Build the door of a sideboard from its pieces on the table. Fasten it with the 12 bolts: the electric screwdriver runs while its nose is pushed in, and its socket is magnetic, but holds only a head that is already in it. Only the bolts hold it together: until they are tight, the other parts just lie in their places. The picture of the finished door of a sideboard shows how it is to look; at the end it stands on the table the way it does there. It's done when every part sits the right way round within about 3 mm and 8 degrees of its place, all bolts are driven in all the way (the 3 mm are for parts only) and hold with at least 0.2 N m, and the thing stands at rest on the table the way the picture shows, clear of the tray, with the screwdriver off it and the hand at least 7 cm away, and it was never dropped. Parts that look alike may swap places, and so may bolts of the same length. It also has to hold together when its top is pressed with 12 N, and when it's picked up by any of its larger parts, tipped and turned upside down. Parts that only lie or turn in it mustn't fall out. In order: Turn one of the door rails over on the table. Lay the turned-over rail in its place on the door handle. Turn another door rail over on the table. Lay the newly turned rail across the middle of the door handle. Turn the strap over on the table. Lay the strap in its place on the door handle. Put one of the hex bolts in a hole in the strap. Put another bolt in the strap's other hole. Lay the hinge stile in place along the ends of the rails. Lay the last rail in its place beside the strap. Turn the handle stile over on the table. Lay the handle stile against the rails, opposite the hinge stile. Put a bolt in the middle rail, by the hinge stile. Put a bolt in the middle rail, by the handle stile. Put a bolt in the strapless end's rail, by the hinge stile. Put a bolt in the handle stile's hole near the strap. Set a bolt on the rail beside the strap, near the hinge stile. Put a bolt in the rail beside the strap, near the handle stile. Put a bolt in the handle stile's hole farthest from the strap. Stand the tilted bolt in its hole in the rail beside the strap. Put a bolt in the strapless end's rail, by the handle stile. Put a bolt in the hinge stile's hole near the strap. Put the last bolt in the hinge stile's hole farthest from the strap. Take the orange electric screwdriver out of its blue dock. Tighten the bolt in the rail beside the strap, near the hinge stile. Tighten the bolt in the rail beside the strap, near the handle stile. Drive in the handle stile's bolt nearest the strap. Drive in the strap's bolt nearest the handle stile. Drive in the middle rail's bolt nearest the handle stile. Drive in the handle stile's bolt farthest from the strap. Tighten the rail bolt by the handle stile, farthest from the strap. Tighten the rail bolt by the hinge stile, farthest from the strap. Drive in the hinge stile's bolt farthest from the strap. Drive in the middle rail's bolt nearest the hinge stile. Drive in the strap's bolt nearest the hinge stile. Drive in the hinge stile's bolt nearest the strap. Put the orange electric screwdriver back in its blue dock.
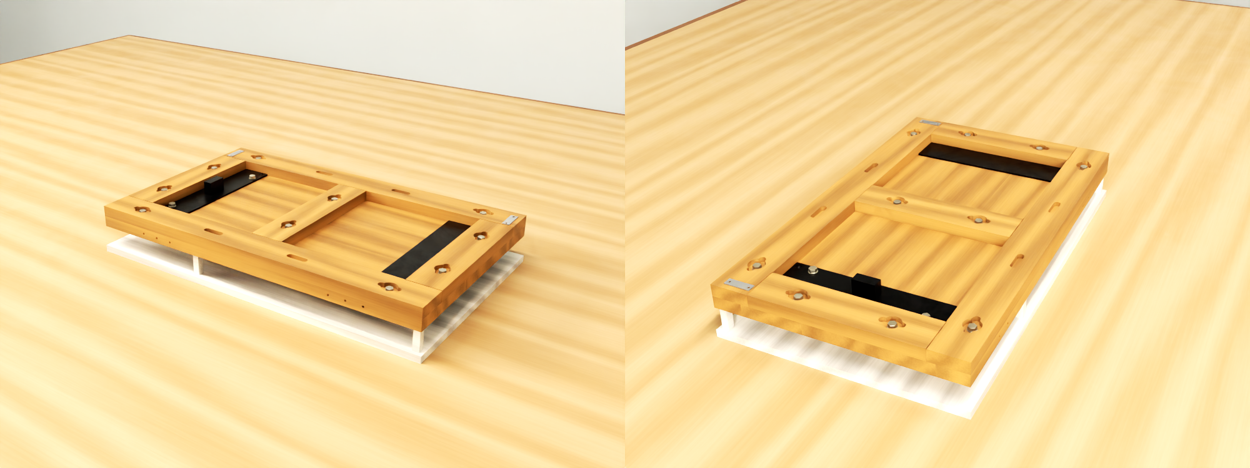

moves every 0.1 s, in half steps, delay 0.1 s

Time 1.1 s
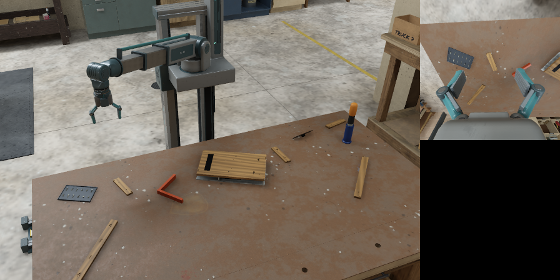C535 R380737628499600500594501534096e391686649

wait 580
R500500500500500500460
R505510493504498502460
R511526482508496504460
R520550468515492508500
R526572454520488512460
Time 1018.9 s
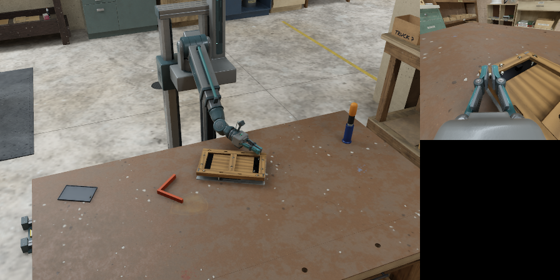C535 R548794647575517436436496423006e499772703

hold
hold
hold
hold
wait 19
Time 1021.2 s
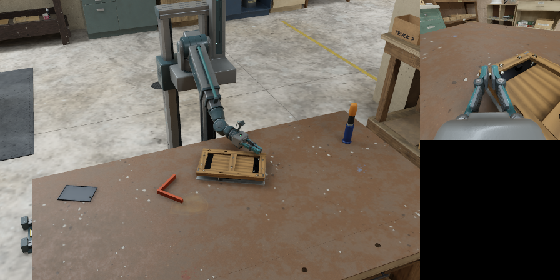C535 R548794647575517436436496423006e499772703

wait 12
R498500501
hold
hold
hold
hold
hold
hold
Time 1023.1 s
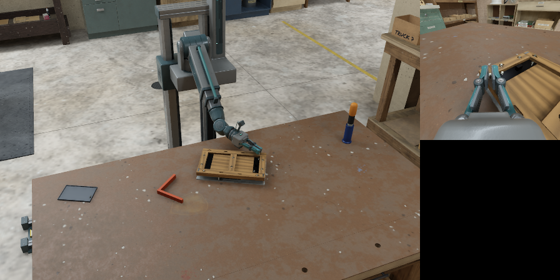C535 R548794647575517436436496423006e499772703

hold
hold
hold
hold
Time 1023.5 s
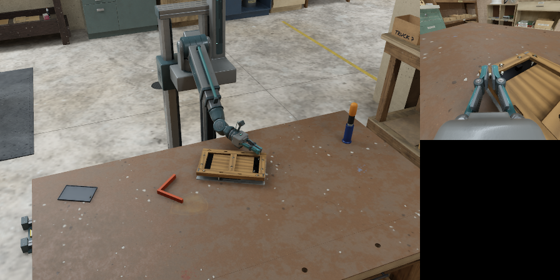C535 R548794647575517436436496423006e499772703

hold
hold
hold
hold
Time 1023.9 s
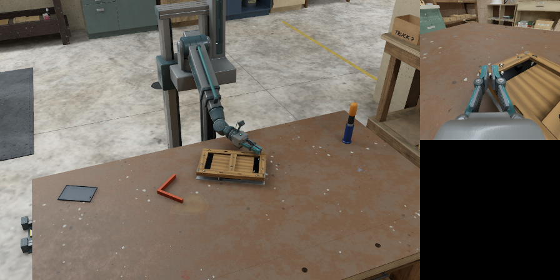C535 R548794647575517436436496423006e499772703

hold
hold
hold
hold
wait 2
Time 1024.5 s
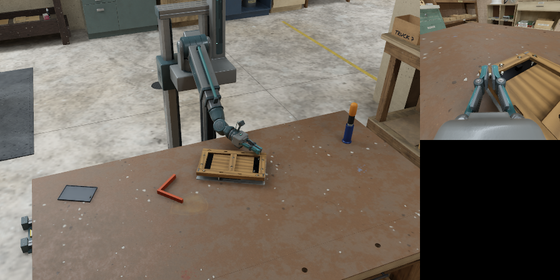C535 R548794647575517436436496423006e499772703

hold
hold
hold
hold
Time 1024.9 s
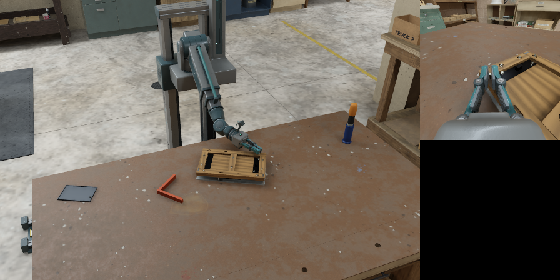C535 R548794647575517436436496423006e499772703

hold
hold
hold
hold
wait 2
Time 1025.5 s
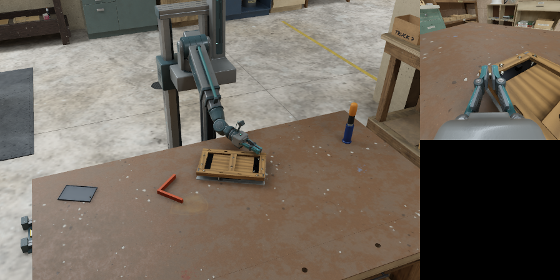C535 R548794647575517436436496423006e499772703

hold
hold
hold
hold
hold
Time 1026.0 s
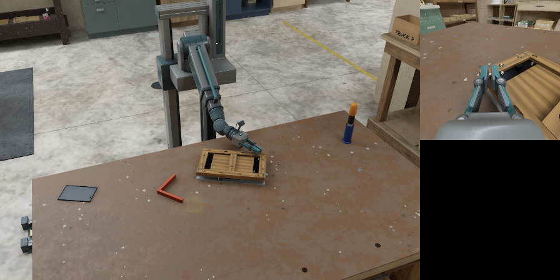C535 R548794648575517436436496423006e499772703

hold
hold
hold
hold
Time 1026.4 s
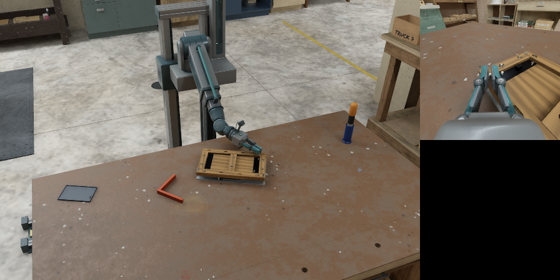C535 R548794648575517436436496423006e499772703

hold
hold
hold
hold
hold
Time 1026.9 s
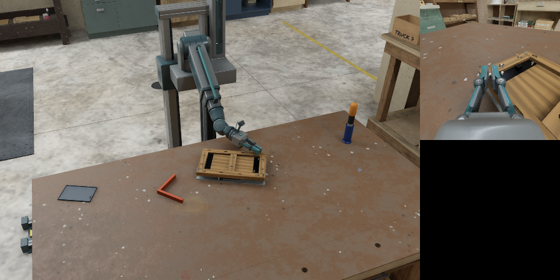C535 R548794648575517436436496423006e499772703

hold
hold
hold
hold
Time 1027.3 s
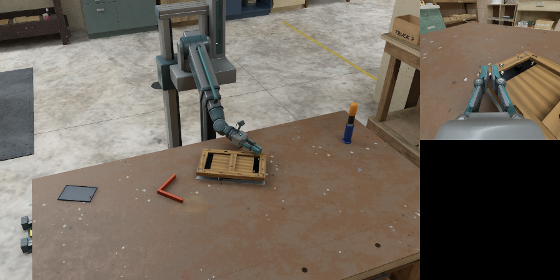C535 R548794648575517436436496423006e499772703

R500502500
R500506500
R500508500
hold
R500502500500500500507
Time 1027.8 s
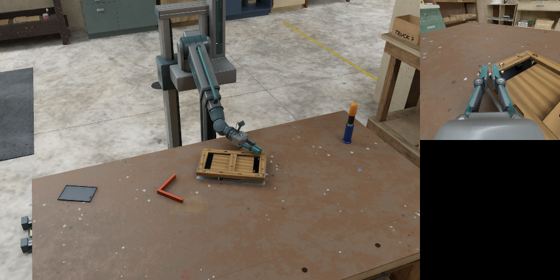C535 R548795647575517436436496423006e499772703

hold
hold
hold
R500496500
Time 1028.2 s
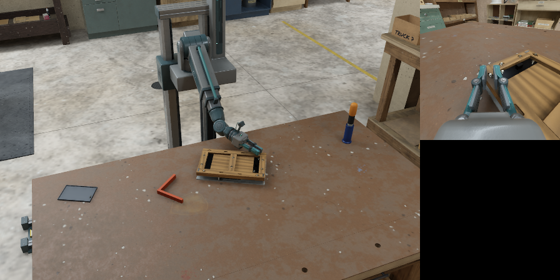C535 R548795648575517436436496423013e499773703

R500484500
R497470500
R499460498
R499462498
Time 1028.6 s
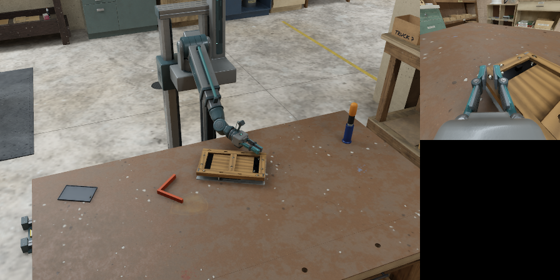C535 R548792647575517436436496423013e498769704

R502474499
hold
hold
hold
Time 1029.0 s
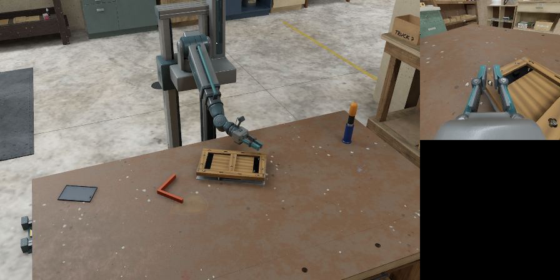C535 R548788647575517436436496423013e498767704

hold
hold
hold
hold
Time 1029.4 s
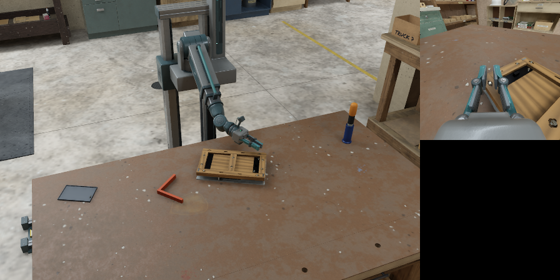C535 R548788647575517436436496423013e498767704

hold
hold
hold
hold
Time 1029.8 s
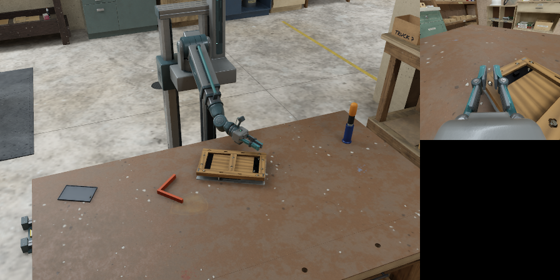C535 R548788647575517436436496423013e498767704

hold
hold
hold
hold
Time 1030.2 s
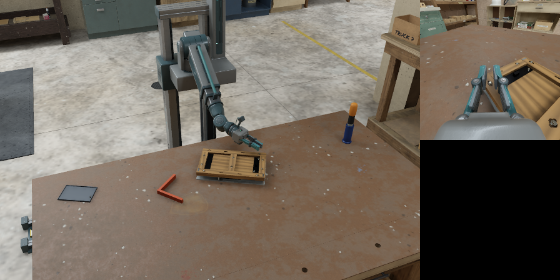C535 R548788647575517436436496423013e498767704

hold
hold
hold
hold
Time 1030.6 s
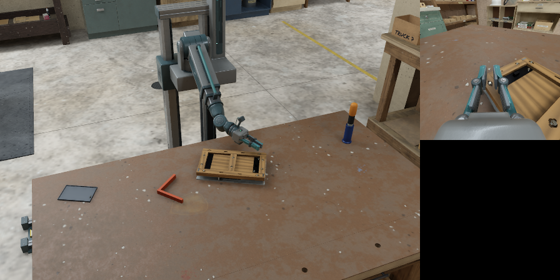C535 R548788647575517436436496423013e498767704

hold
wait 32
R500500500500500500508
R484500493500498503500
R460500484504498507500
